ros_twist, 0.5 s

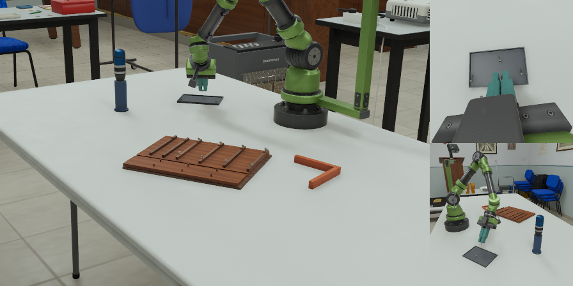R 147 -331 64, -42 -49 -76, -76 65 0, 6. Camera 1341 1396 598, -55 -76 -33, -81 58 2

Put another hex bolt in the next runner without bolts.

twist: {linear: {x: 0.202, y: 0.037, z: 0.019}, angular: {x: 0.48, y: -0.31, z: 0.45}}
gripper: {position: 0.000}
